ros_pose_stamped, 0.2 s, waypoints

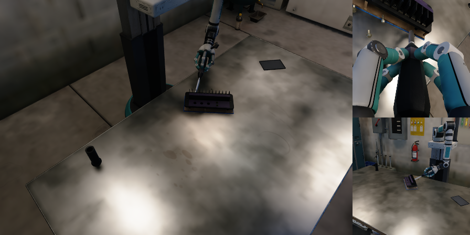R 439 1 100, 37 -78 -51, -93 -27 -25, 26, tips 0 -20 144, 20 -6 145, 12 17 145, -13 18 144, -20 -6 145. Base. Camera 1103 -917 973, -45 47 -76, 73 69 -1
pose: {position: {x: 0.4388, y: 0.0009, z: 0.0997}, orientation: {x: 0.656, y: -0.568, z: 0.454, w: 0.200}}
gripper: {position: 0.0264}
thumb: {thumb_x: 0.0000, thumb_y: -0.0198, thumb_z: 0.1445}
index: {index_x: 0.0198, index_y: -0.0061, index_z: 0.1447}
middle: {middle_x: 0.0124, middle_y: 0.0174, middle_z: 0.1448}
ring: {ring_x: -0.0134, ring_y: 0.0181, ring_z: 0.1445}
little: {little_x: -0.0204, little_y: -0.0063, little_z: 0.1446}
base: {forward: 0.0000, left: 0.0000, turn_left: 0.000}

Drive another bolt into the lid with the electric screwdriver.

pose: {position: {x: 0.4385, y: 0.0015, z: 0.1007}, orientation: {x: 0.656, y: -0.568, z: 0.455, w: 0.200}}
gripper: {position: 0.0113}
thumb: {thumb_x: -0.0010, thumb_y: 0.0009, thumb_z: 0.1315}
index: {index_x: -0.0142, index_y: 0.0167, index_z: 0.1117}
middle: {middle_x: -0.0123, middle_y: -0.0150, middle_z: 0.1097}
ring: {ring_x: 0.0196, ring_y: -0.0080, ring_z: 0.1110}
little: {little_x: 0.0077, little_y: -0.0006, little_z: 0.1266}
